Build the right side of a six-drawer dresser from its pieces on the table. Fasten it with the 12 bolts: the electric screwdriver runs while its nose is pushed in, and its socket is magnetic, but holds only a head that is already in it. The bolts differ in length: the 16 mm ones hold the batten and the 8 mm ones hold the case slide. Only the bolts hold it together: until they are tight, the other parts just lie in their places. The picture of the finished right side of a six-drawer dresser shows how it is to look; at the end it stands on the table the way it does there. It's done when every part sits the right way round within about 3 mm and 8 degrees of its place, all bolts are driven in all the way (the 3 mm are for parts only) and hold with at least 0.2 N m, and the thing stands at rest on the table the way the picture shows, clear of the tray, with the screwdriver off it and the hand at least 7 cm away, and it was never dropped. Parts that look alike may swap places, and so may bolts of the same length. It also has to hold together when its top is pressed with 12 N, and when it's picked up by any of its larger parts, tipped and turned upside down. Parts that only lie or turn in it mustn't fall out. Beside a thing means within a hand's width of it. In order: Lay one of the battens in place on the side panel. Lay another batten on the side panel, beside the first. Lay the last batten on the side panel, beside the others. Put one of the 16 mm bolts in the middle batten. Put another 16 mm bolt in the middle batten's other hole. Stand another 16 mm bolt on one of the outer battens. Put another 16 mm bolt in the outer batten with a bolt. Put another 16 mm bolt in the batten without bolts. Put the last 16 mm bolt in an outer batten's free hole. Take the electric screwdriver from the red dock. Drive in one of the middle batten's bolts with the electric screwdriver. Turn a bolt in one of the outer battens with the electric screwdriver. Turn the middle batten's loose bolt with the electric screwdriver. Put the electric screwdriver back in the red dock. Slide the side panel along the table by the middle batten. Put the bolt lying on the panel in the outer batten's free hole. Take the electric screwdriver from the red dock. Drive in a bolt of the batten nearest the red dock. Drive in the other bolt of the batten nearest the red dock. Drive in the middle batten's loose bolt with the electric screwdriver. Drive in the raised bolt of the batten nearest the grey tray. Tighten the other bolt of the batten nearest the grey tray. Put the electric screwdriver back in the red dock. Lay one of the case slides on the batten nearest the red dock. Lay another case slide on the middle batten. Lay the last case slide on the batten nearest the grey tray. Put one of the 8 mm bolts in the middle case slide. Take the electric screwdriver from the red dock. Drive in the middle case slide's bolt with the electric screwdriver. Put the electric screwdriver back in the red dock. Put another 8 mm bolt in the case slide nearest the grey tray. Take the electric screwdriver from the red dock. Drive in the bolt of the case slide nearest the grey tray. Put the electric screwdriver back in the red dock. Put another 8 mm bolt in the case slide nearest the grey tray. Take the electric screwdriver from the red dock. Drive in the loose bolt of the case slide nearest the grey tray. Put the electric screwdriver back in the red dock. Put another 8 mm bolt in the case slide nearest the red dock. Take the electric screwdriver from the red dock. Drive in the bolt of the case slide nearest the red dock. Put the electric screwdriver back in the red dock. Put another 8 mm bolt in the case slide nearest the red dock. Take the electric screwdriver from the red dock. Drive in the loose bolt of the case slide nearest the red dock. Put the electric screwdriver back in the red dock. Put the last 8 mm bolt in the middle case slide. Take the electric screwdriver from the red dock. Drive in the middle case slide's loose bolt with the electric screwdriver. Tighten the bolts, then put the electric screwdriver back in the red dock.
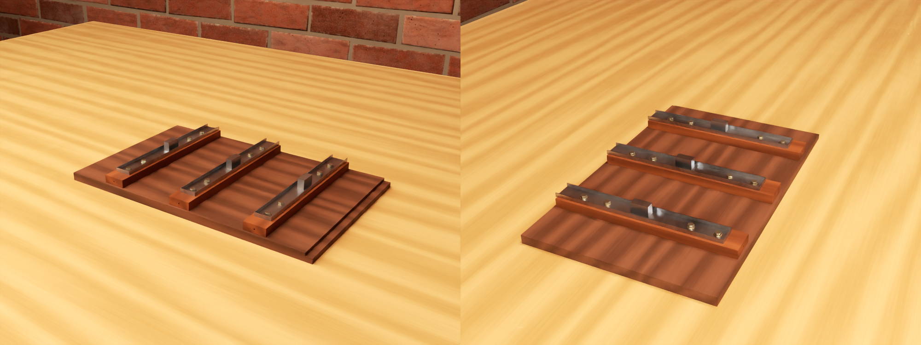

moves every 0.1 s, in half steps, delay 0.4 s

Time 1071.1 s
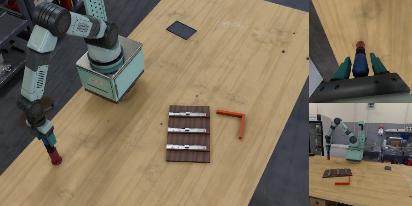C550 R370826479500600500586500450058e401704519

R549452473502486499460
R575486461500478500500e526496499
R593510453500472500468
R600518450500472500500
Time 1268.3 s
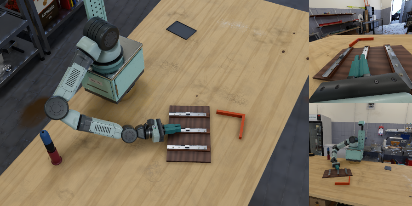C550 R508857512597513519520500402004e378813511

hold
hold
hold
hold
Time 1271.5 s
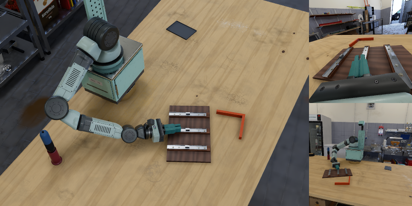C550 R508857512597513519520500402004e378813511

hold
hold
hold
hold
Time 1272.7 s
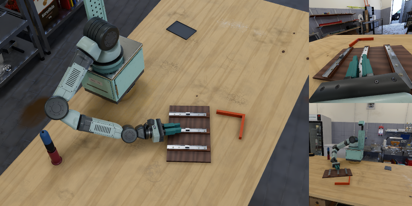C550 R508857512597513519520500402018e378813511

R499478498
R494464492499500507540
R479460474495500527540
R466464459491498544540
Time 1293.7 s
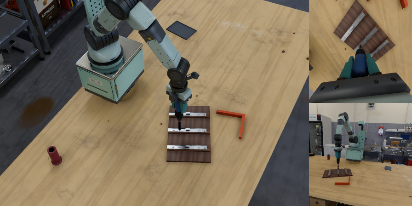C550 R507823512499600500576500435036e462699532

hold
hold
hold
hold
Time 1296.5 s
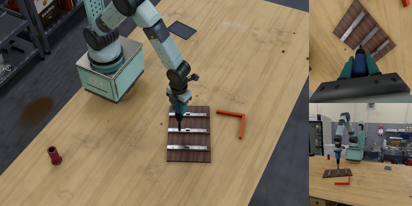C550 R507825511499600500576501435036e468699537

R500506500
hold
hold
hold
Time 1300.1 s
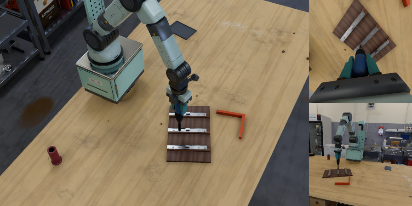C550 R507825511499600500576501435036e472699542

hold
hold
hold
hold
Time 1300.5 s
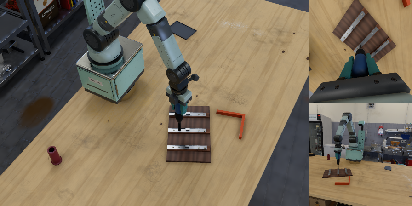C550 R507825511499600500576501435036e472699542

hold
hold
hold
hold
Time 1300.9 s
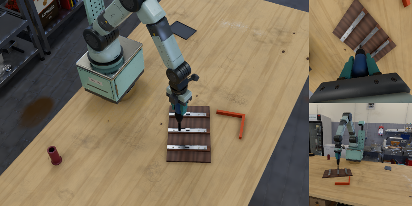C550 R507825511499600500576501435036e472699542

hold
hold
R496504500501500497500
R492500497502500495500
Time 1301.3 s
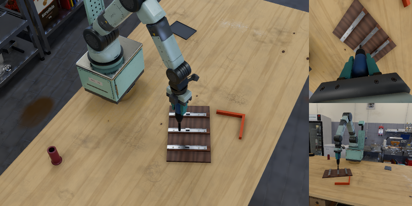C550 R507825511499600500576501435036e472699542

R486500493504500489500
R477502488509500481500
R469504485511500475500
R468506482513500474500
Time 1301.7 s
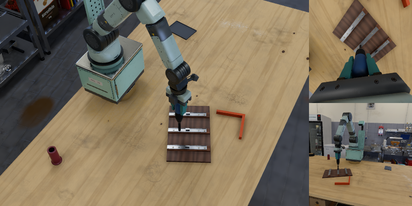C550 R506825511501600501576500435036e472699542

R468508484513500474500
R468510482513500474500
R471512485510500478500
R476510487510500482500
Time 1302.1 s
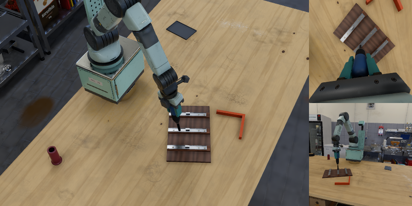C550 R501825509515599507576493435036e461698534

R483502492504500489500
R491494495502500495500
R499484498
R504474500498502501500
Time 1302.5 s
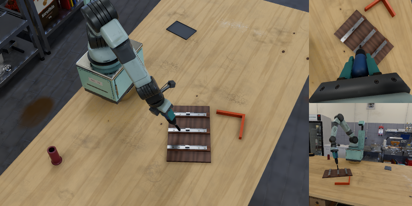C550 R495827506533593516574486434036e442701519

R508468503496502506500
R509466505494500511500
R511472510488498523500e556468560
R515480519483498534500
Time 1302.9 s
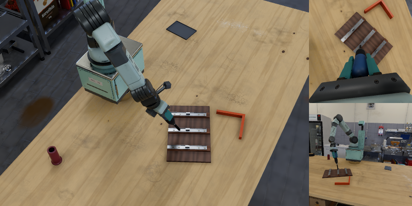C550 R493825505536592518574484434036e436702517

R516488521480500538500e590480577
R517488519480500538500
R510498513486502526500
R506508508491500515500
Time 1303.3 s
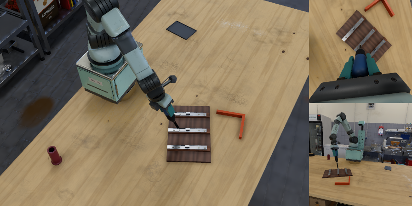C550 R495819507524596512575489435036e443696526

R502512504496500506500
hold
hold
hold
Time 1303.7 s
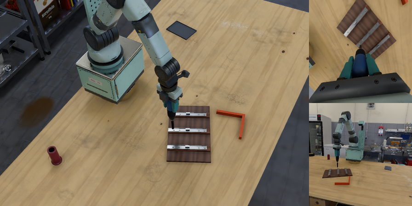C550 R498819510502600501576499435036e460694540

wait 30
R501500502
R505504506
R509508509
R509510509
R506508508
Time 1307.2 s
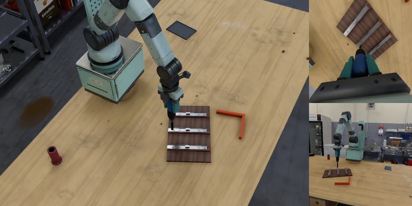C550 R499820510500600500577499436036e463695541

hold
hold
hold
hold
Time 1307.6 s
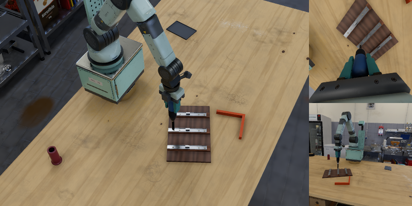C550 R500822512500600500577500436036e464695541

hold
R500500500
R500502500
R500506500
R500506500
R500508500
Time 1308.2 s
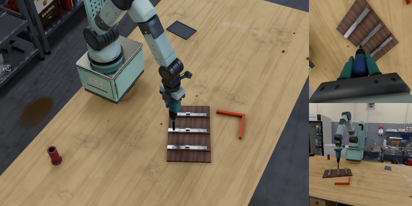C550 R500822512500600500577499436036e465696541

R500506500
R500508500
hold
hold
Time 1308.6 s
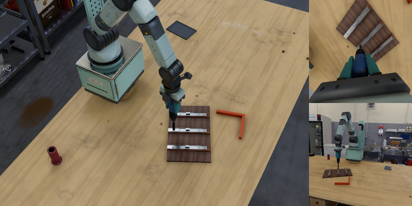C550 R500824512500600500577499436036e466696540

hold
hold
R500506500
hold
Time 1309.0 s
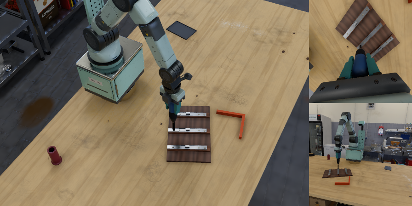C550 R500825512500600500577500436036e466697540

hold
R500504500500502500500
hold
R500506500
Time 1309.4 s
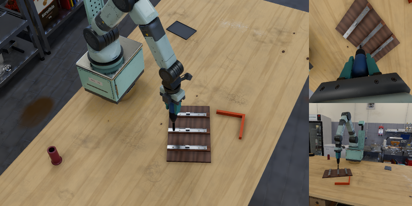C550 R500825512500600500577500436036e466697540

hold
hold
hold
hold
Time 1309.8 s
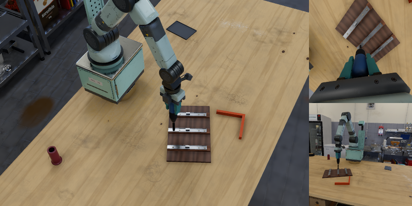C550 R500825512500600500577500436036e467697540

Re527504525
hold
hold
hold
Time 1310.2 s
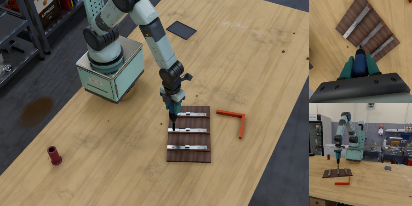C550 R500825512500600500576500436036e467697540

hold
hold
hold
hold
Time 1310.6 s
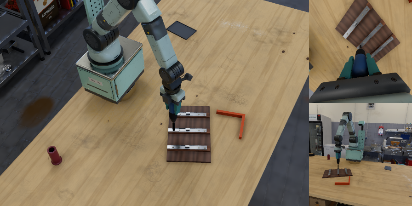C550 R500825512500600500576500435036e470697543

hold
hold
hold
hold
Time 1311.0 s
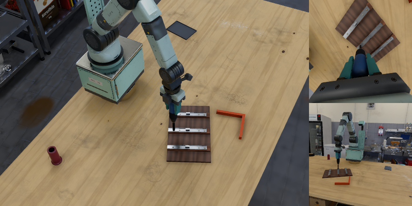C550 R500825512500600500576500435036e470697543

hold
hold
hold
hold
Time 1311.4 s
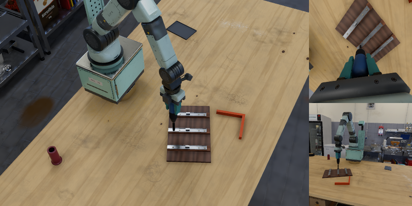C550 R500825512500600500576500435036e470697543

hold
hold
hold
hold
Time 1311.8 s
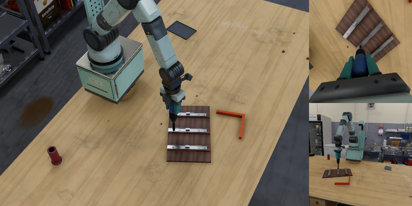C550 R500825512500600500576500435036e470697543

hold
hold
hold
hold
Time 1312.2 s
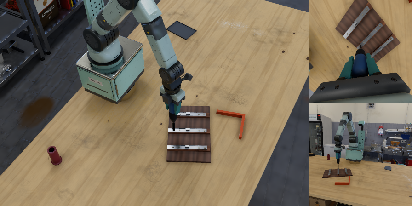C550 R500825512500600500576500435036e470697543

hold
hold
hold
hold
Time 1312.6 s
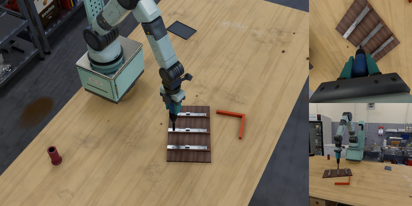C550 R500825512500600500576500435036e470697543

hold
hold
hold
hold
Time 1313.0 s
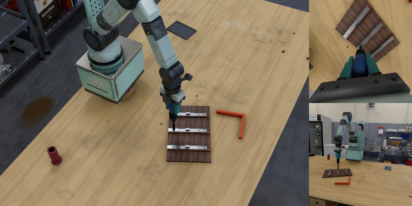C550 R500825512500600500576500435036e470697543

hold
hold
hold
hold
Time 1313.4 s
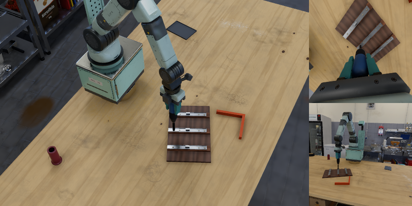C550 R500825512500600500576500435036e470697543

hold
R499504503
R499502503497500499500
R501500506496500500500
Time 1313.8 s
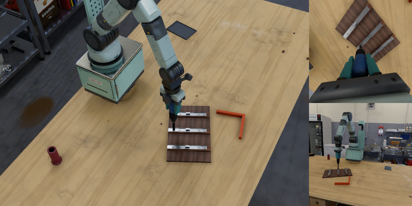C550 R500825512500600500576500435036e470697543

R501500517487500501500
R502502528478500501500
R501504535472500502500
R500506538472500502500
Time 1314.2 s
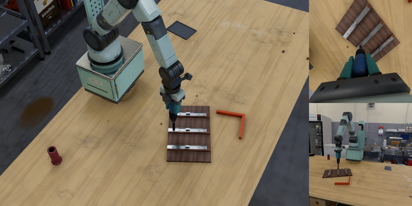C550 R500825513500600499576499435036e470697544

R500508539472500502500
R502510539472500502500
R502512534477500502500
R501508526483500501500
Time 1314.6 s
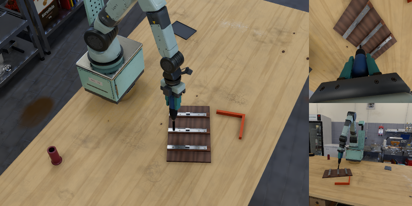C550 R501825518499598482576490436036e475696556

R501500517491500500500
R502490508497500499500
R500480500
R498472496503500501500
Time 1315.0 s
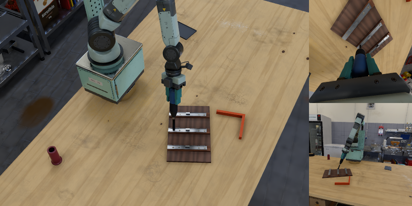C550 R501827525497593463577478440036e485700581

R500470496509500500500
R500468496515500500500
R498476510528500498500
R496484526540502497500
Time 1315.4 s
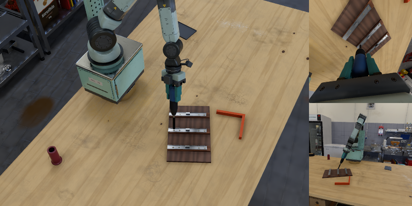C550 R501824527498592461577476440036e485701587

R497488532542500496500
R497488532540500497500
R499498522528498498500
R501510511514498498500
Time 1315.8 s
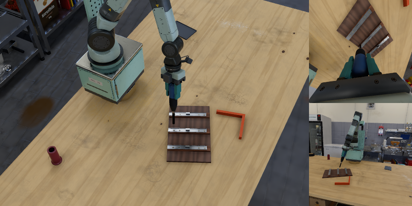C550 R501819528498597475576485437036e476694576

R500512504506500499500
hold
hold
hold
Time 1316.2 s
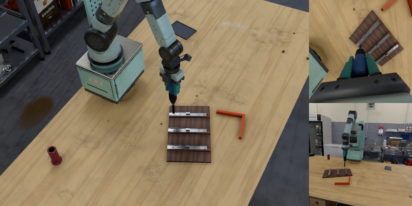C550 R500819533500600499576499435036e467690561

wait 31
R501500502
R503504503
R505508506
R504510505
R502508504
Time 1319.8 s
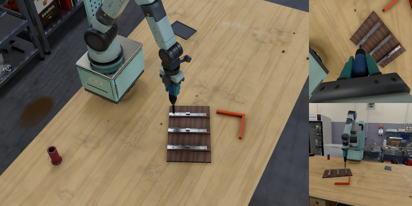C550 R500820533500600501576500435036e468691559

R501504502
hold
hold
hold
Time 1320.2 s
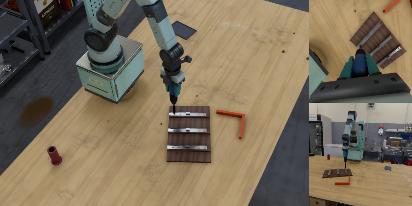C550 R501822534500600501576500435036e470692559

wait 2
R500500500
R500504500
R500508500
R500508500
R500506500
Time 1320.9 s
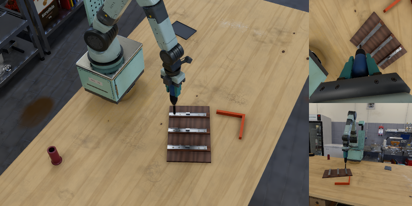C550 R501822534500600501576500435036e470692558

R500506500
R500508500
hold
hold
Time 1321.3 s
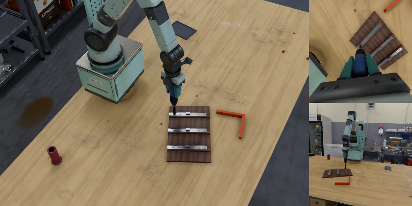C550 R501824534500600501576500435036e471693558

hold
R500504500
hold
R500506500
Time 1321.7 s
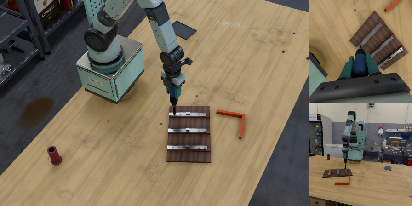C550 R501825534500600501576500435036e472694557

hold
hold
hold
hold
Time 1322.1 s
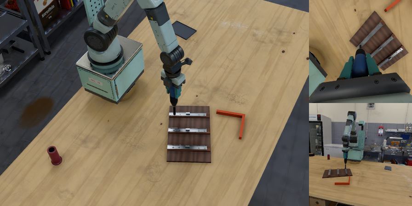C550 R501825534500600501577500436036e472694557

hold
hold
hold
Re514504516
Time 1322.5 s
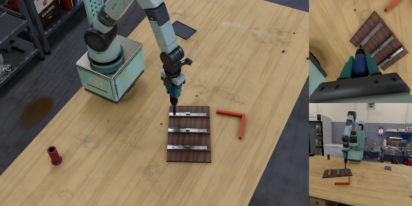C550 R501825534500600501576500435036e472694557

hold
hold
hold
hold
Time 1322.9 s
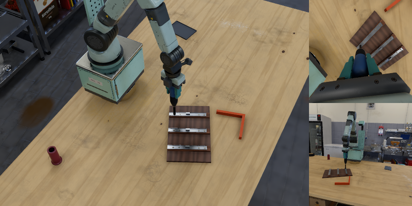C550 R501825534500600501576500435036e472694557

hold
hold
hold
hold
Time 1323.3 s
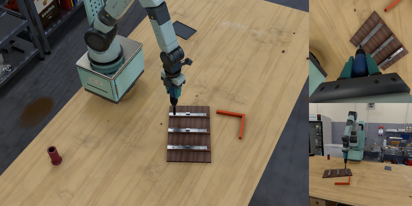C550 R501825534500600501576500435036e474694559

hold
hold
hold
hold
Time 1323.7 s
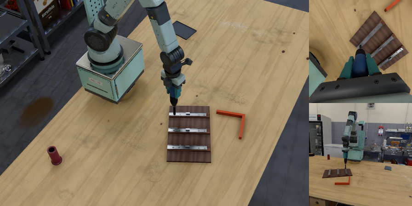C550 R501825534500600501576500435036e474694559

hold
hold
hold
hold
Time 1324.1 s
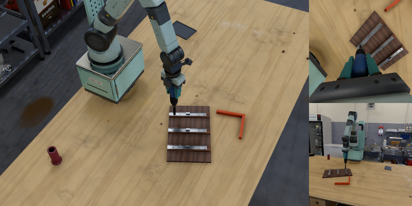C550 R501825534500600501576500435036e474694559

hold
hold
hold
hold
